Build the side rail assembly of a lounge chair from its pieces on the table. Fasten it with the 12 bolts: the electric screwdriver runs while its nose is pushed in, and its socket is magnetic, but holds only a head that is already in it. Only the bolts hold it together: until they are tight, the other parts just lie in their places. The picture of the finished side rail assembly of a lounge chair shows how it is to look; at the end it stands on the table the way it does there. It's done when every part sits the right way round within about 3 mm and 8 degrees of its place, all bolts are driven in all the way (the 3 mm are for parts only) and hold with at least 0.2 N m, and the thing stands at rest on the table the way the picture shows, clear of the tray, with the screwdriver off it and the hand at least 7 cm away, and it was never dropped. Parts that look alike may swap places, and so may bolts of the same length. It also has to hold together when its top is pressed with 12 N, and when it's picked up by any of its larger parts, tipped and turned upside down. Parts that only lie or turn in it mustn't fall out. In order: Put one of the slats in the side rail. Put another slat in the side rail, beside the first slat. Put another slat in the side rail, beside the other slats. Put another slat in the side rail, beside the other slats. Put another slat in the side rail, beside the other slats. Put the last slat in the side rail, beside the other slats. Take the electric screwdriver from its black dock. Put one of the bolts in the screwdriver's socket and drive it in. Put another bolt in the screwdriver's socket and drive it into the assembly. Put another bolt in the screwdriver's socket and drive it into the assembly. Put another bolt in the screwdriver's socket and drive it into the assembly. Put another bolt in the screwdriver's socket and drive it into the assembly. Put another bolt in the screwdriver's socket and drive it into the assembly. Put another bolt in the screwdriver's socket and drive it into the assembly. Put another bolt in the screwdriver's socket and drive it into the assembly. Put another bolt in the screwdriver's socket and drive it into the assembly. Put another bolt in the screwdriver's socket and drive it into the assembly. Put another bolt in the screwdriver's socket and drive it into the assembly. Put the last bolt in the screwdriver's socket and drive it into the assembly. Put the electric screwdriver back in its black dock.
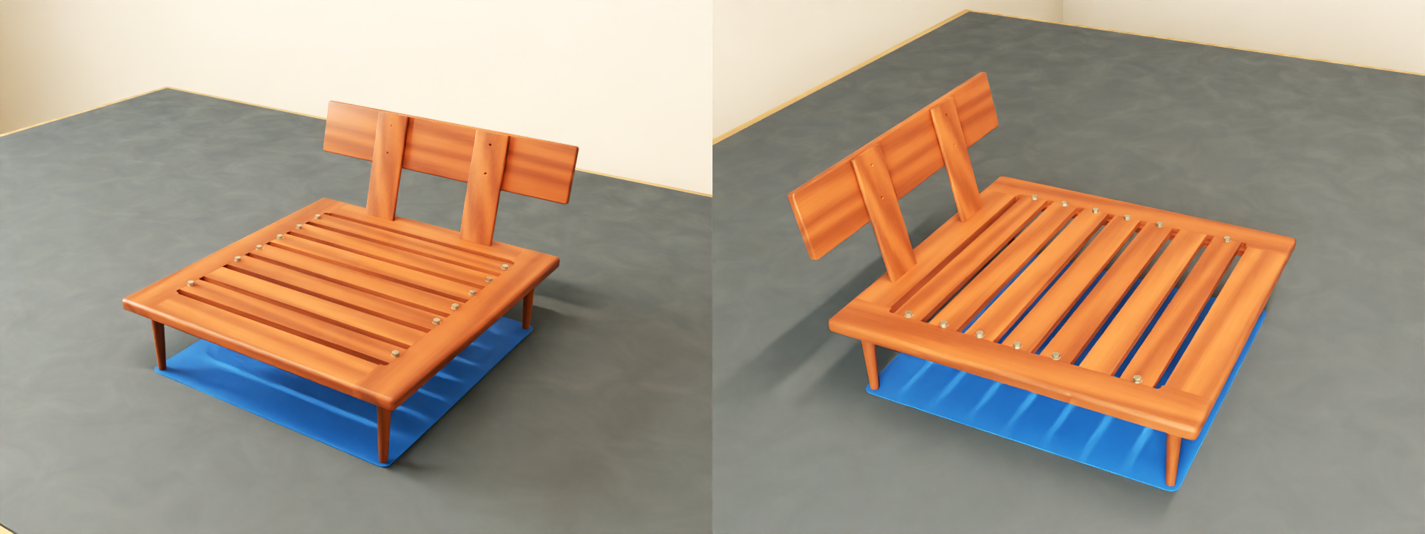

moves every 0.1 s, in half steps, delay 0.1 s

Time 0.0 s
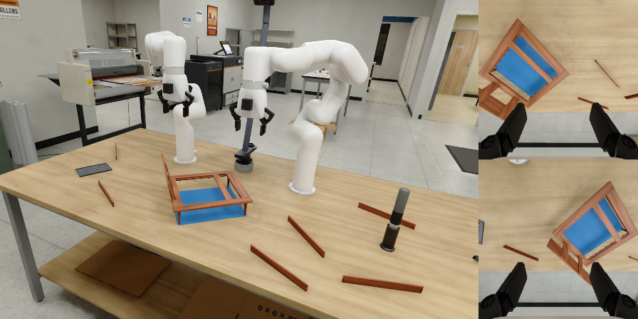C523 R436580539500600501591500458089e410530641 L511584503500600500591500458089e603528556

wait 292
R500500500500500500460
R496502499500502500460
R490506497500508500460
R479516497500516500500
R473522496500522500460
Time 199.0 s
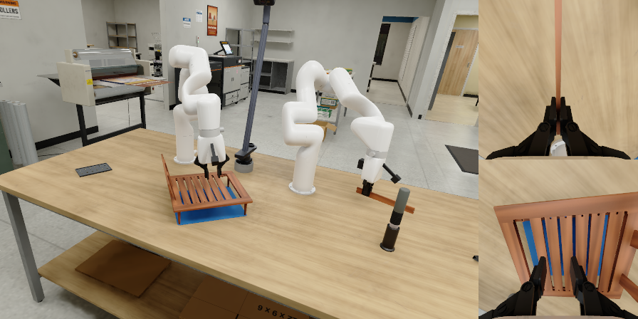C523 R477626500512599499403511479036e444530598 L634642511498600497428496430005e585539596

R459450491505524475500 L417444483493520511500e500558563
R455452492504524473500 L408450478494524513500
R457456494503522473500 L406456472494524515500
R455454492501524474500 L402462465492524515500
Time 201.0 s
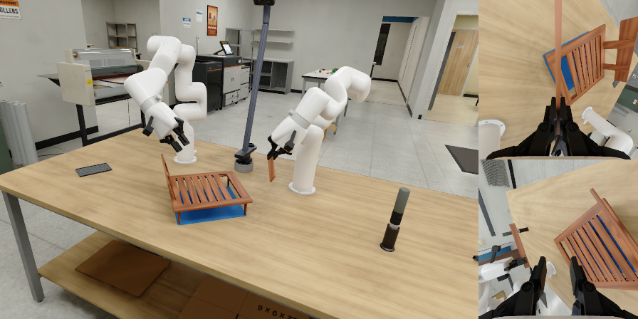C523 R450595490564571471436571530036e428526610 L529605501447585504416447507005e622547587

L390474519504522516500
L393474518504522516500
L394476520504522516500
L398480522504520516500
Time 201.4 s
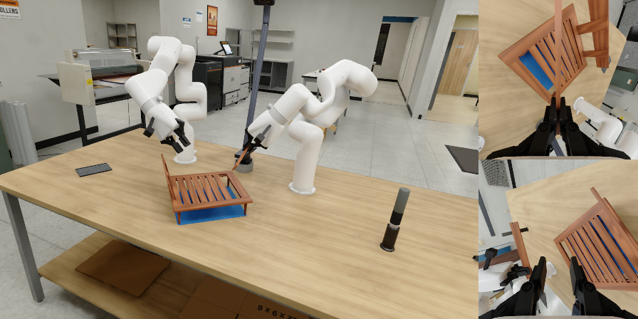C523 R451596490564571471436571530036e428526610 L507599505441579516424439520005e619538568

L402488523504516514500
L410498524504514512500
L422510522503512508500
L434518519503508506500
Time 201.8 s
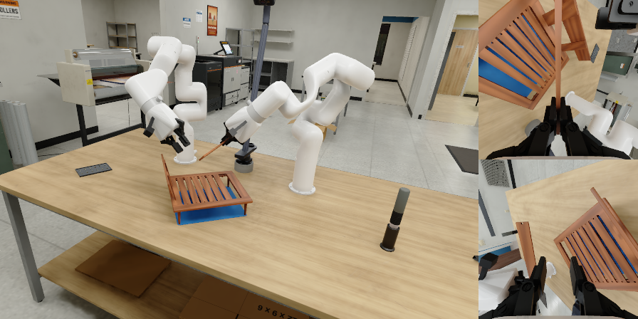C523 R451596490564571471436571530036e428526610 L486596510437573526432432528005e608530555

L448526517501504504500
L465526511
L475526509500500502500
L485518506
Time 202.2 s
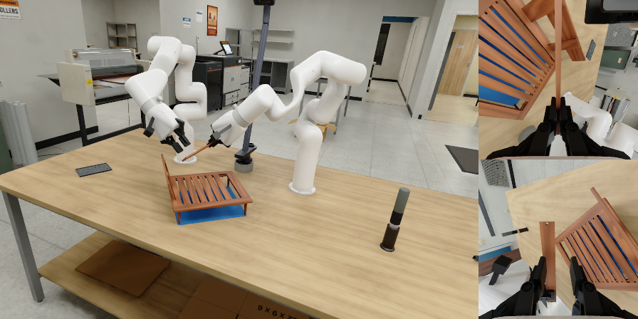C523 R451596490564571471436571530036e428526610 L475601514436571530435430530005e598527550

L492512503
L496504501
hold
hold
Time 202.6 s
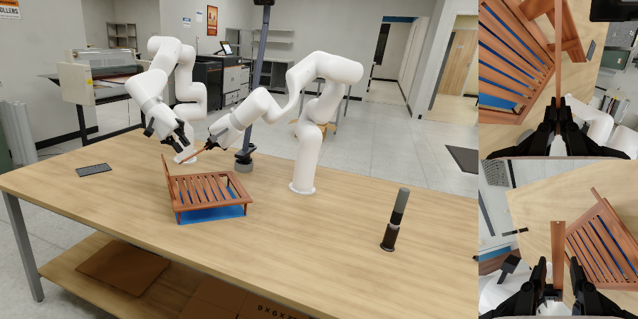C523 R451596490564571471436571530036e428526610 L472604515436571530436429529005e595526549

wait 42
R502502498
R505506495
R511510494
R517518494498500498500
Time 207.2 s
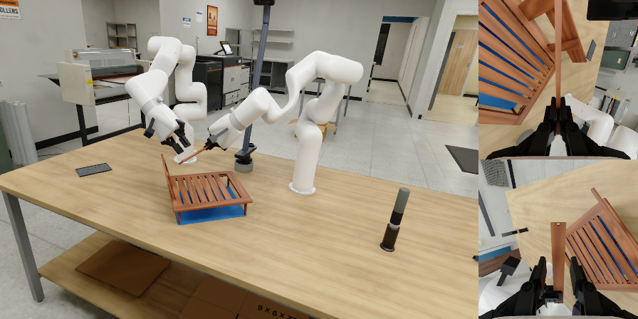C523 R452597490564571471436570530036e428526609 L472604515436571530436429529005e595526549

R521524493
R517524494
R511514492
R505508495
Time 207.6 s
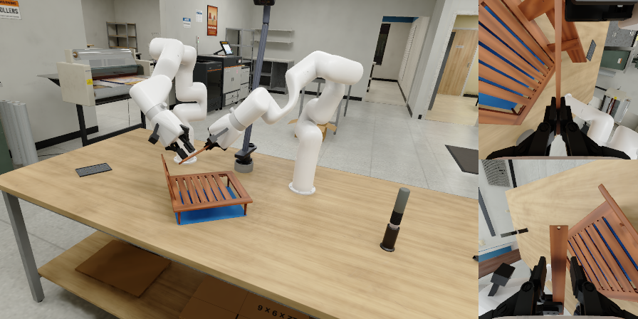C523 R455601488565570470436571530036e430526607 L472604515436571530436429529005e595526549

R508504497
R506504497
hold
hold
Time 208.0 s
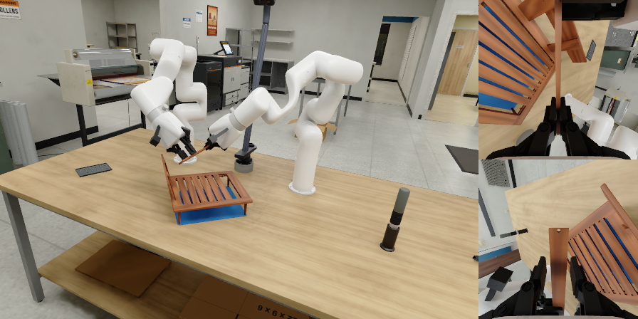C523 R457602487565570470436571530036e431526606 L472604515436571530436429529005e595526549

hold
hold
hold
R500500500500500500484
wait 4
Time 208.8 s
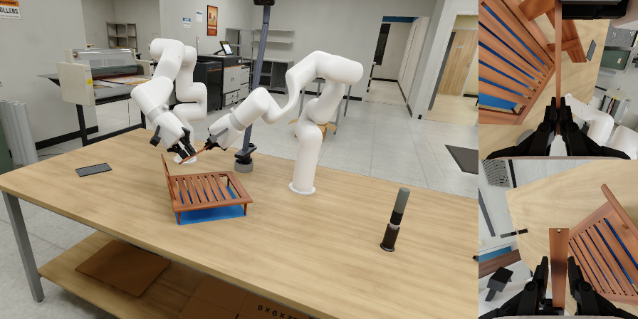C523 R457602487565570470436571530025e431526606 L472604515436571530436429529005e595526549

hold
hold
R500500500500500500495
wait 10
L500500500500500500516
hold
hold
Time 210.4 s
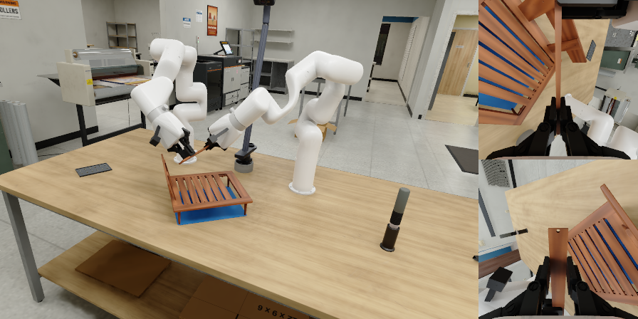C523 R457602487565570470436571529024e431526606 L472604515436571529436429529005e595526549

hold
hold
hold
L502498500
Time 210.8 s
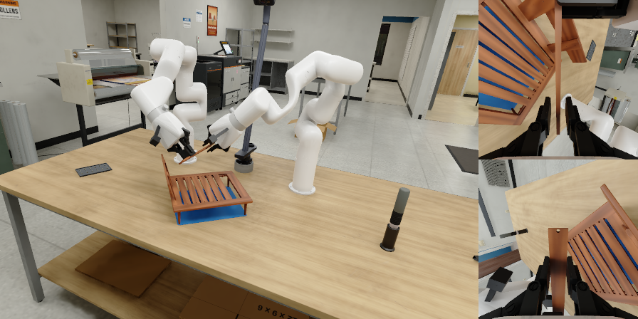C523 R457602487565570470436571530024e431526606 L472604515436571529436429529022e595526549

L506494497
R500500500500500502500 L515488492500500500534e520504497
R502500502 L524480487
R509504505501496504500 L536476483500500498500
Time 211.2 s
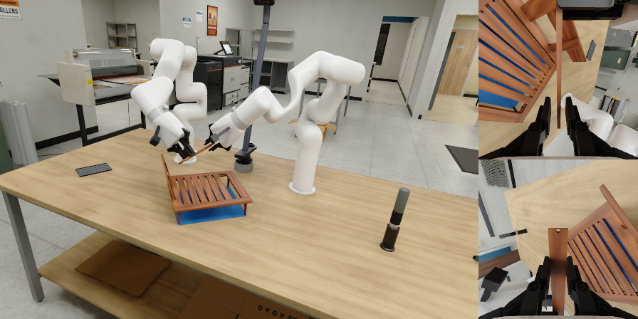C523 R456602487564571470436571530024e431526606 L475602514436571529436429529022e597527549

R517512508503490508500 L548476481497504496500
R528518512506486513500 L559478476497504494500
R537522517507482519500 L571480472497506492500
R547526520506476527500 L581486469497508490500
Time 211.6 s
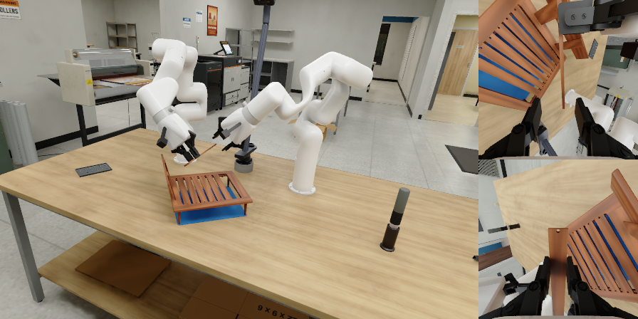C523 R461605490561576477429565526024e432527605 L486597509438573529435431532056e606529552

R560532526506470533500 L594490463494508489500
R568536529505466538500 L598494463494510487500
R564538528503466538500 L600494462494510487500e525514519
R570540529501466538500e541508487 L602496462494510485500
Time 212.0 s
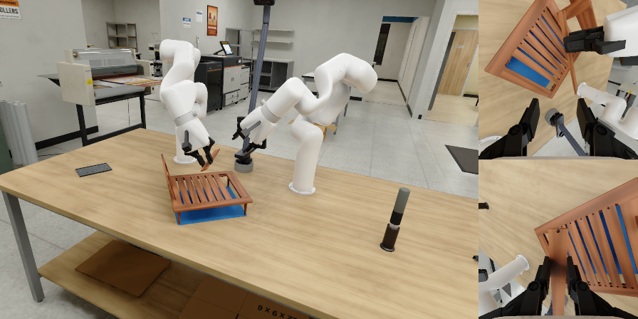C523 R474612495543590492411544509024e436527602 L506595502446579530432438539056e613533558

R577538530497466539500 L600502462494510485500
R572536527495466537500 L598504461492512487500
R565540522494468533500 L601504458492512487500
R553544519494474529500 L603504458492510485500
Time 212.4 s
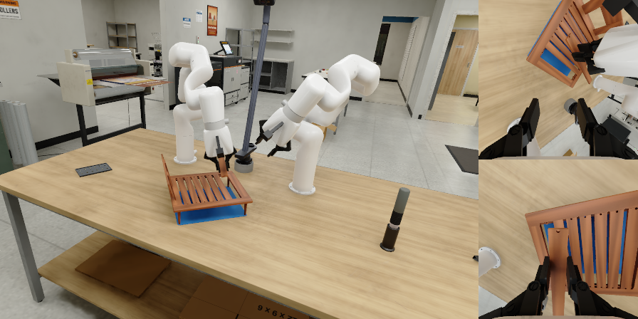C523 R489621501518598498403518484024e445529600 L528595494455585529430447548056e617535562

R542544515493480523500 L603502458492510485500e503502506
R529542508494486515500 L601500458492510487500
R517542504495490509500 L600500462492510487500
R508534501497494504500 L600498460490512487500
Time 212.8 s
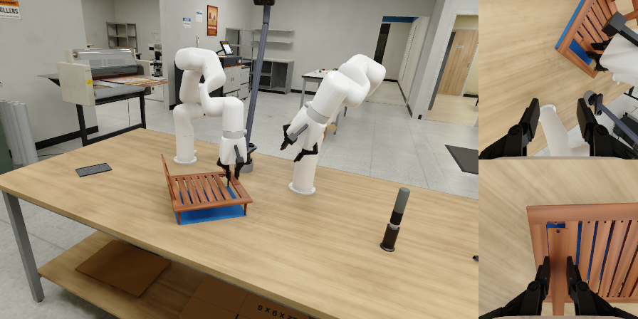C523 R497630504503600496404502471024e452532597 L550596485465590526429457555056e618536564

R506528501 L601496456490512485500
R504518499 L599496457490510487500e497496494
R500514500 L602496460490510487500
R498510502 L604498464490510487500
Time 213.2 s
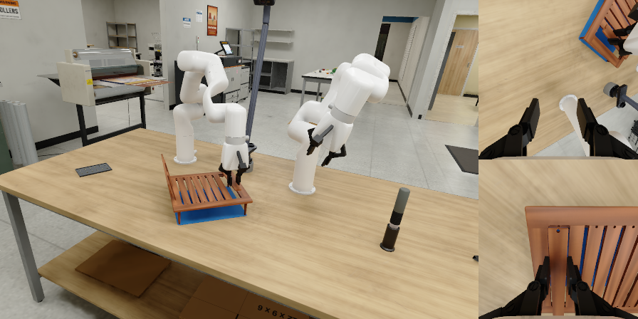C523 R499636504502600495405500469024e455534596 L572595476475594521430467564056e617536565

R500502500500500500500 L598498467490510487500e502500498
L600500466490510487500
L594500467490510489500
L594502465489510489500
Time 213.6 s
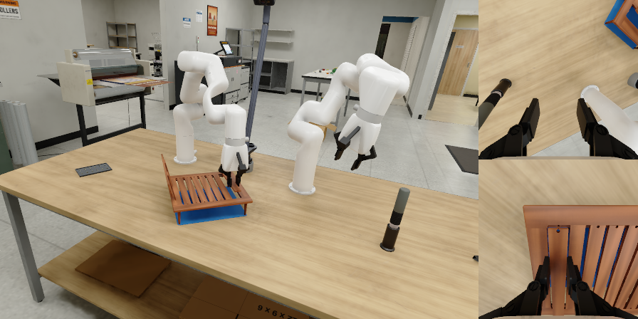C523 R498637504502600495405500469024e455534596 L593595469485598516433478571056e618536564

L596498463489510489500e505502493
L594498463489510489500
L598498461489508489500
L594500463489508489500
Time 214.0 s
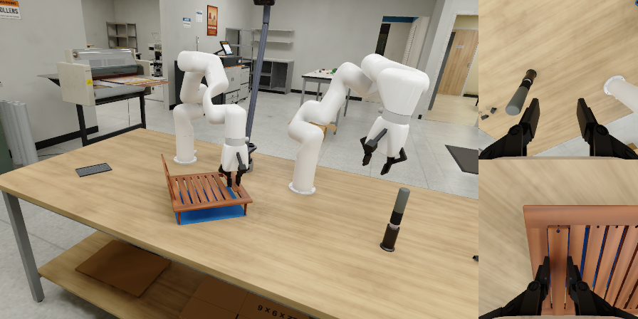C523 R498637504502600495405500469024e455534596 L615595461492599508437489577056e618536563

L585504469489508491500e511506489
L567512475491508493500
L552518479493506495500
L534520481495504495500
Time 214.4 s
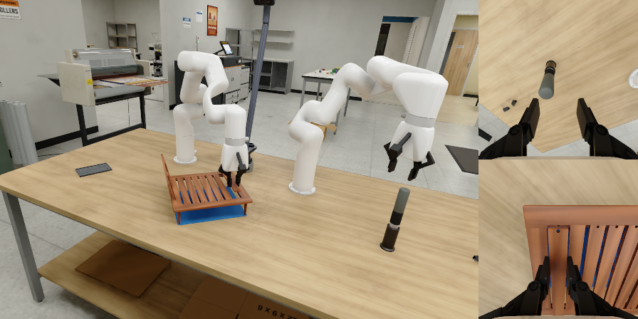C523 R498637504502600495405500469024e455534596 L632596455498600502441497581056e620537560

L519520489496502497500
L507518491
L503516496
L498510498
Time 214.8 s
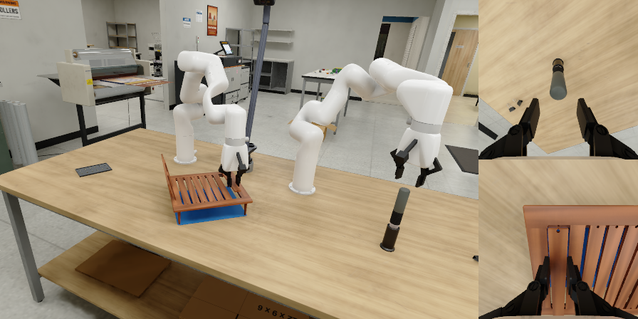C523 R498637504502600495405500469024e455534596 L636600453499600500442500582056e621537558

hold
hold
L500500500
hold
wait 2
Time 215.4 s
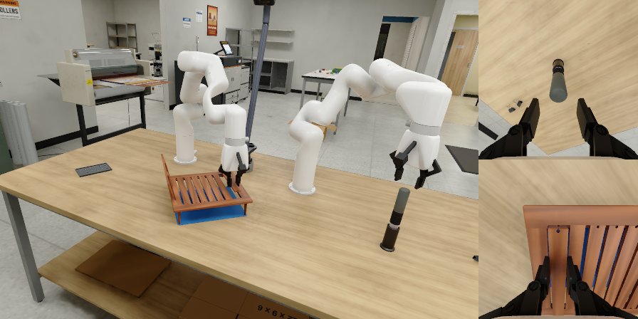C523 R498637504502600495405500469024e455534595 L636601453500600500442500582056e622537559

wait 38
R500502500 L500502500
R500508498 L498508498
R498516500 L498518498
R498522500 L496528501
R500520500 L496538501
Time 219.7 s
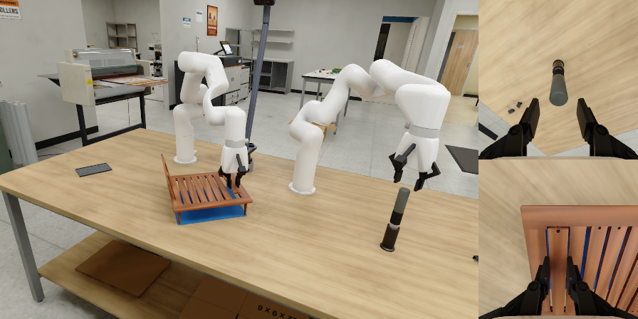C523 R498639504502600495405500469024e455534595 L636604452500600500442500582056e622538558

R500518500 L496546499
R500510500 L496548499
R499506504 L498544500e512508498
L500538500
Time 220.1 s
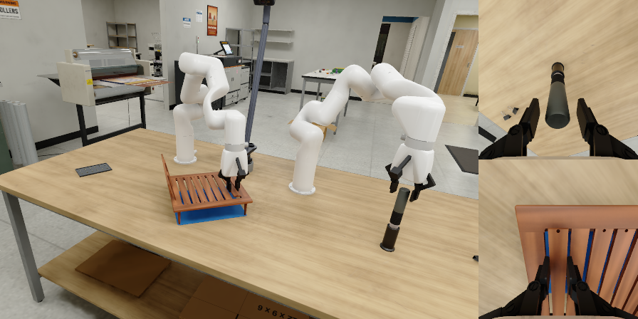C523 R498642504502600495405500469024e457535594 L635614452500600500442500582056e623538558

R500500502 L502526500
R500502502502500500500 L502514498
L504510499
R500502500
